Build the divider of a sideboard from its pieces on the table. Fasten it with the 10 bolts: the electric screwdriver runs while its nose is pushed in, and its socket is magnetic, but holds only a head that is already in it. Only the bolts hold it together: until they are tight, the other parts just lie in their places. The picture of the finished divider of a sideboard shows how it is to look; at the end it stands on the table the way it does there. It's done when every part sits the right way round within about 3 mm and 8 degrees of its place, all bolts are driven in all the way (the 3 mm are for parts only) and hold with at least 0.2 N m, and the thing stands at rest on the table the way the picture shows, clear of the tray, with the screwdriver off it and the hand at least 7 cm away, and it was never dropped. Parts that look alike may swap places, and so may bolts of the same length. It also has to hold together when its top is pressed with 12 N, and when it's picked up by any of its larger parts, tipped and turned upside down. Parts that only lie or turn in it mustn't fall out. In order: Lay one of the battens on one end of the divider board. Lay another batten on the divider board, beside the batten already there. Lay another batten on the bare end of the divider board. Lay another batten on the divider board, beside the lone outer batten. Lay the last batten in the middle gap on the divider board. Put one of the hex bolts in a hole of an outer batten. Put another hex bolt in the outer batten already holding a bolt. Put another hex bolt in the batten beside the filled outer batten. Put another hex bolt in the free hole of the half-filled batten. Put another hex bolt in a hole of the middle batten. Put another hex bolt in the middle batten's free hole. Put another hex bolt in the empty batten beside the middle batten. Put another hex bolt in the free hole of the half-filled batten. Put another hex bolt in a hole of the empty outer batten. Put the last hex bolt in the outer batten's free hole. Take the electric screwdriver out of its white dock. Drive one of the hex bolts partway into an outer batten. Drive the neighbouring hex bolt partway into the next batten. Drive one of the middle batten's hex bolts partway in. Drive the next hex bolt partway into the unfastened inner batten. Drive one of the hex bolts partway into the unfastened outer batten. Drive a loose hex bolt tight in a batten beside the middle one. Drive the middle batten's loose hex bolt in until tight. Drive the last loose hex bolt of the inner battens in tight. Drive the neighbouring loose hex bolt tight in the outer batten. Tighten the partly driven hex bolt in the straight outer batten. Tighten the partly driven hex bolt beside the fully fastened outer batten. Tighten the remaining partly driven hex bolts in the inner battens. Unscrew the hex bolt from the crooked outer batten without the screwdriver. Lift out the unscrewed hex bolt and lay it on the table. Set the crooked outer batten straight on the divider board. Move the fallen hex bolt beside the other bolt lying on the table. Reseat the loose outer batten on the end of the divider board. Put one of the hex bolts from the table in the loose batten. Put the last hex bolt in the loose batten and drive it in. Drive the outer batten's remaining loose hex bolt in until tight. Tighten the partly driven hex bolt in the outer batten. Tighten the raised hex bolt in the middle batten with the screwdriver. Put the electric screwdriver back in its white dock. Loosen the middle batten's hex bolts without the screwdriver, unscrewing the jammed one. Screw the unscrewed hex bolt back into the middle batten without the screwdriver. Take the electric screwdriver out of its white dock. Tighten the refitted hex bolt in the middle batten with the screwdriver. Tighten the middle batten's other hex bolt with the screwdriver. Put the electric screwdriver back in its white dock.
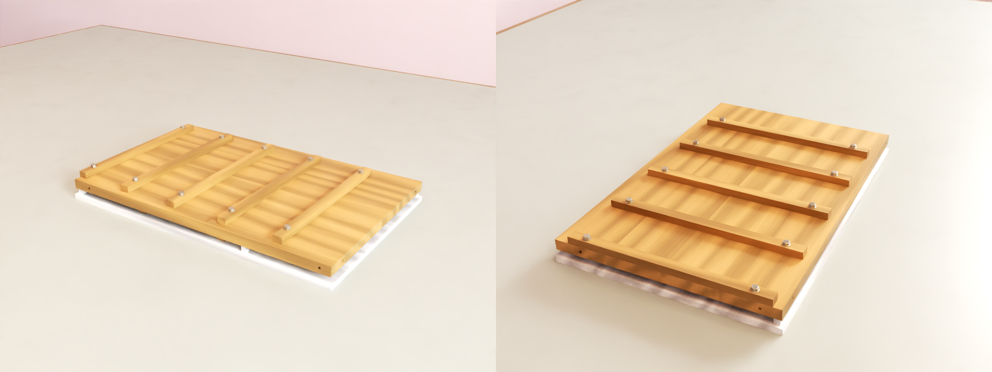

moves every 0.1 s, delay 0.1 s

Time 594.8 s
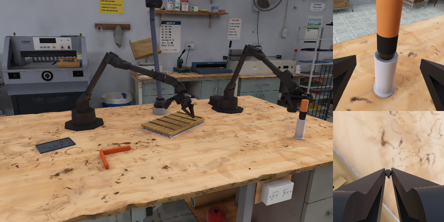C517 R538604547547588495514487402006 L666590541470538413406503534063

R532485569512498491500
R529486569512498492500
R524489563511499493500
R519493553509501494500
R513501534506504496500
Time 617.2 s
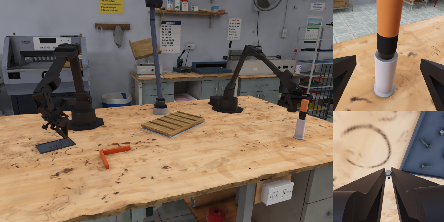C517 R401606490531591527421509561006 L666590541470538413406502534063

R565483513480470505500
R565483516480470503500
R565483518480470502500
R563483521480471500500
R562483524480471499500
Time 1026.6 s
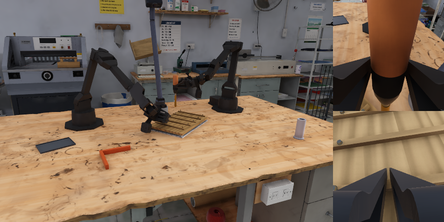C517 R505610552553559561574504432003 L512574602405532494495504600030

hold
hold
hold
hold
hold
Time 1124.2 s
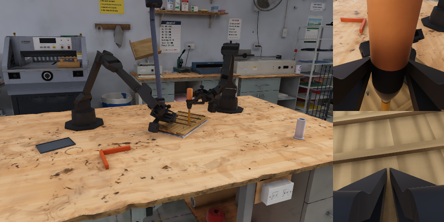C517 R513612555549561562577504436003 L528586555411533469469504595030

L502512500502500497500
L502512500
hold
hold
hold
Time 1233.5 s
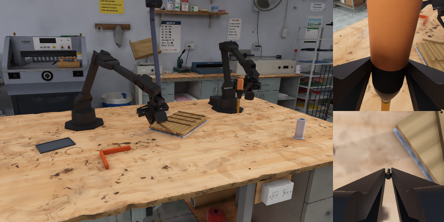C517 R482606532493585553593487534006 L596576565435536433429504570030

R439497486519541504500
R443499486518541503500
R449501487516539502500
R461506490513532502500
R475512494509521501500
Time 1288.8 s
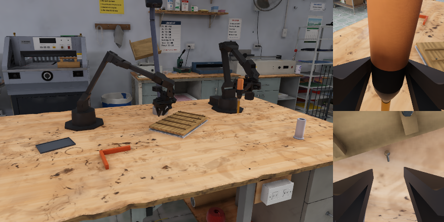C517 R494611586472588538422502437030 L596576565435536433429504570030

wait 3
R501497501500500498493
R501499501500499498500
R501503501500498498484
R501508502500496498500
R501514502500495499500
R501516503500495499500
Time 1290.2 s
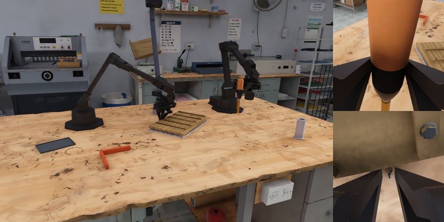C517 R494618586470588536426503433012 L596576565435536433429504570030

R500502499
R500501499499500500487
hold
hold
hold
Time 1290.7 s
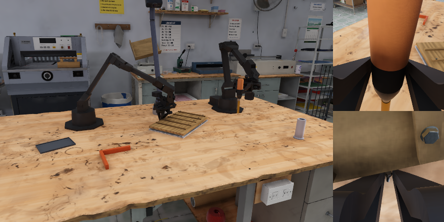C517 R494619586470589536426502433006 L596576565435536433429504570030

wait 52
R502497500500500499500
R504488500500500497500
R506478500499500495500
R506469500498500495500
R505462497493500493500
R502463491483500489500
R500468483471500484500
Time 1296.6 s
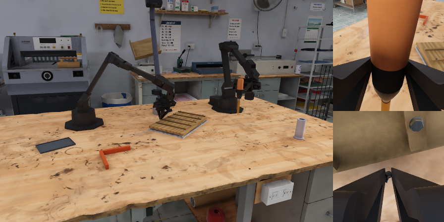C517 R494615585472590532425500433006 L596576565435536433429504570030

R497476475462499479500
R497480469458496475500
R498481465459493472500
R499480462463491470500
R500479462467489470500
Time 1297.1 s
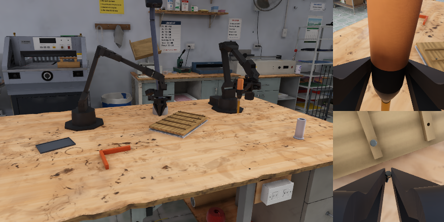C517 R491610573501597477425485436006 L596576565435536433429504570030

R501478462472486470500
R501478463477484471500
R502478466482483473500
R502481471487483476500
R502489477491484481500
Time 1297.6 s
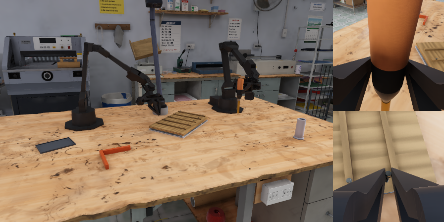C517 R491606560536580453431490428006 L596576565435536433429504570030

R501501485494486489500
R501509492497489495500
R502508497498492498500
R501505498
hold
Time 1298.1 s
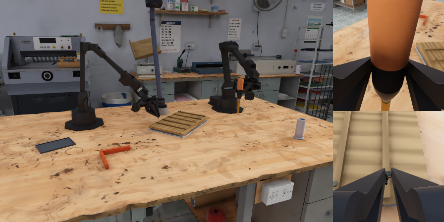C517 R491608555552572455441493419006 L596576565435536433429504570030

hold
R501499499
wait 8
R501499499500499499500
R501501499500498499500
R500505499500497499500
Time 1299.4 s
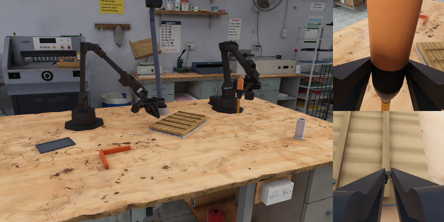C517 R491609555553572456443492419006 L596576565435536433429504570030

R500507499500497499500
R500508499500496499500
R501506499
R501505499
R501504499500498499500
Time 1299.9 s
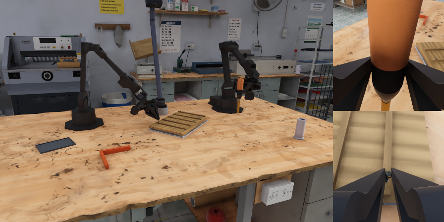C517 R491612554555572458446493416006 L596576565435536433429504570030

R502503499
R504501499
R505500499500499499500
R506500499
hold
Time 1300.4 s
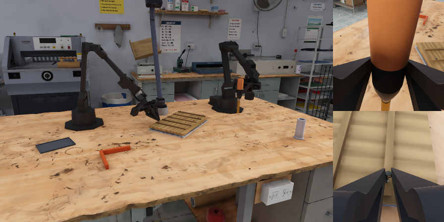C517 R491612554557571458447493415006 L596576565435536433429504570030

hold
hold
hold
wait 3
R504498501
R503491502501501498500
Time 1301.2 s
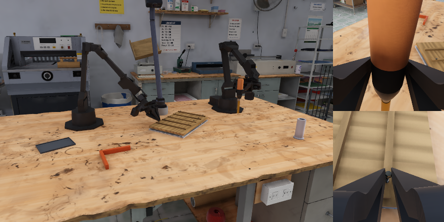C517 R492613554557571458447493415006 L596576565435536433429504570030

R502485502501502498500
R500488502500502499500
R499494501500501499500
R500498501500500499500
R501500500500499499500
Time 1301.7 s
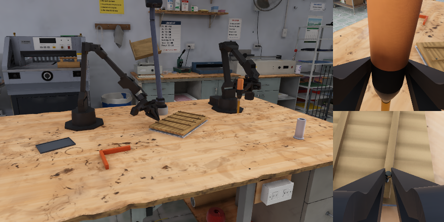C517 R491612554555572458446492416006 L596576565435536433429504570030

R501502500500498499500
R502503500
R504501499500499499500
R506499499500499498500
R506498499
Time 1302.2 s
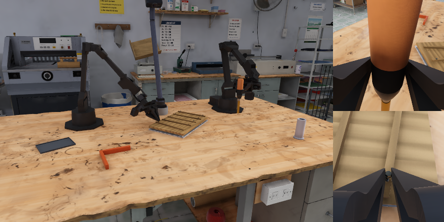C517 R491613554557571458447492415006 L596576565435536433429504570030

hold
hold
hold
R504498499
hold
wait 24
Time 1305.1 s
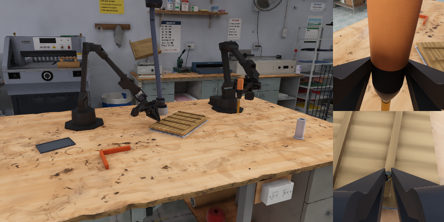C517 R492613554557571459448493415006 L596576565435536433429504570030

hold
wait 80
R501498499499500499500
R500498500498500499500
R500498500497500498500
R500498500497500498500
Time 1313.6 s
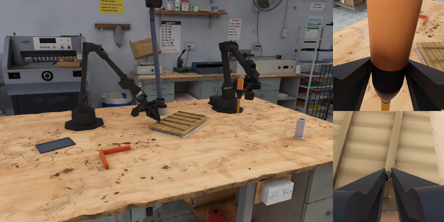C517 R492613554558570458447493415006 L596576565435536433429504570030

R500498500497499497500
R500497500497499497500
R500497500496499497500
R501494500496499496500
R502490500496500495500
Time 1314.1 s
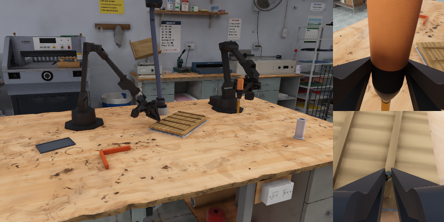C517 R492613554560567456447492416006 L596576565435536433429504570030

R502487500497500495500
R502487500497499495500
R503486500
R505483500499500496500
R506482500500500496500
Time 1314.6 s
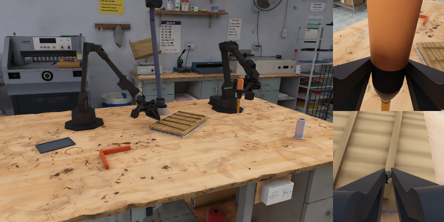C517 R492611554562563454447491416006 L596576565435536433429504570030

R507482500
hold
hold
hold
hold
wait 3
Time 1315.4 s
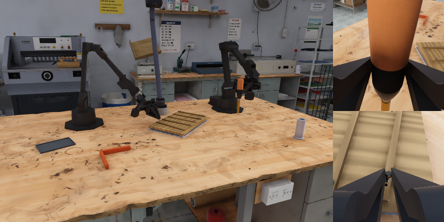C517 R492610554562563454447491416006 L596576565435536433429504570030

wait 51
R505488500
hold
hold
hold
hold
hold
hold
R505487500
R505484500
R504478500501500497500
R503473498502502497500
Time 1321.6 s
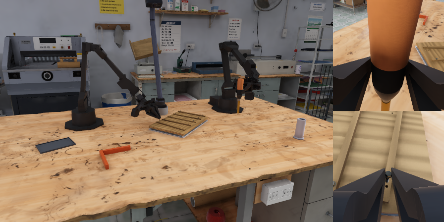C517 R492609554562563454447491416006 L596576565435536433429504570030

R500473494504507498500
R495478488507514499500
R489485483510521500500
R485492479513526501500
R482499478515529502500
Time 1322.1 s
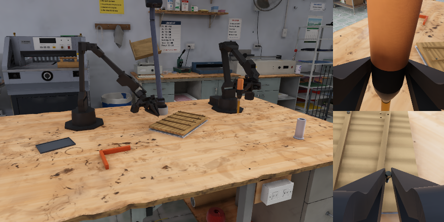C517 R490605551555568451439493421006 L596576565435536433429504570030

R481502478517531503500
R482503479518531503500
R483502480520531503500
R484503481521532503500
R484502481523532503500
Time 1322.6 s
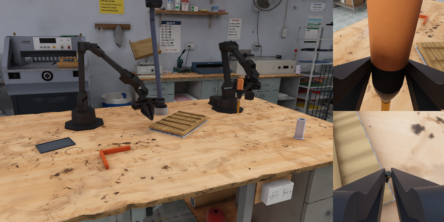C517 R481608543529582451413502451006 L596576565435536433429504570030

R485501482525533502500
R487501482526532500500
R488500482527533498500
R490499481529533497500
R491498480530533495500
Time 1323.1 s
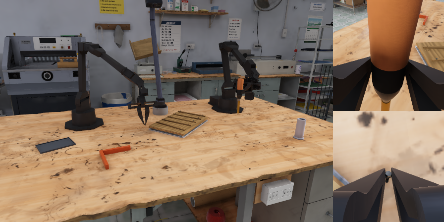C517 R473611536508596473400506495006 L596576565435536433429504570030

R492497479531532494500
R492497478531533492500
R493496477531532490500
R494496476531532487500
R494497478528530487500
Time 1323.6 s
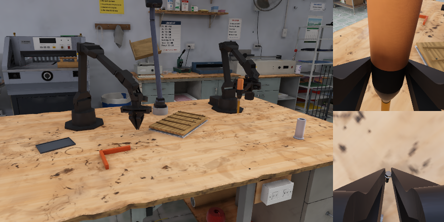C517 R468612528510599512409504541006 L596576565435536433429504570030

R495501482523525488500
R496506488516518492500
R498511494509510495500
R500513498
R501512499
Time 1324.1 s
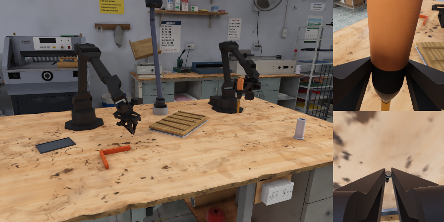C517 R465614521530589534427498568006 L596576565435536433429504570030

R501510499
R501508498
R501505498
R501503498
hold
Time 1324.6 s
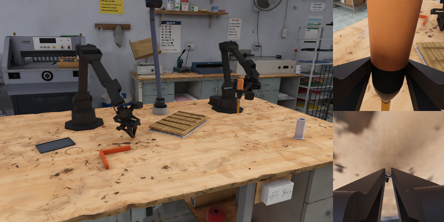C517 R465619521531588535427498569006 L596576565435536433429504570030

R501498497499501499500
R501496497498501499500
hold
R501496497
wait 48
R502495497499500499514
R502495497498500499508
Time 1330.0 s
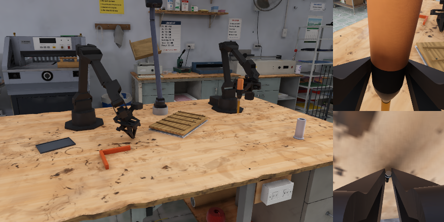C517 R465619521531589535428498569006 L596576565435536433429504570030

R503494496498500498500
hold
hold
R504490496
R505486495497501497500
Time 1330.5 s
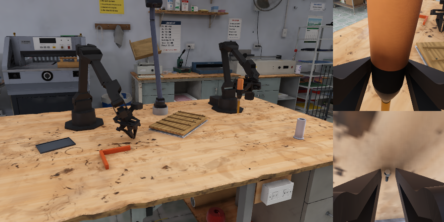C517 R465619521531589535427498569014 L596576565435536433429504570030

R505480495497501497504
R505471496497500497506
R505458498497498497500
R507447501497494495505
R512447506496486492500
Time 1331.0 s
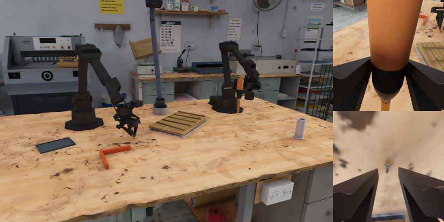C517 R465615521531589534428498569020 L596576565435536433429504570030

R517455512495477488506
R522470518495469485500
R525481521496465483506
R526486523496463482500
R526490524496463481506
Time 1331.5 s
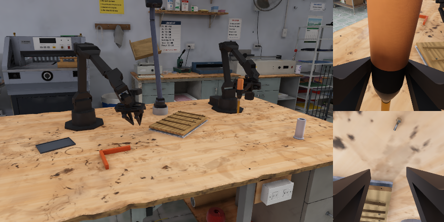C517 R471602527531585542408514538037 L596576565435536433429504570030

R526489524496463480500
R527488523496463479506
R527488523497464478500
R527488523497464477505
R526488524497465476500
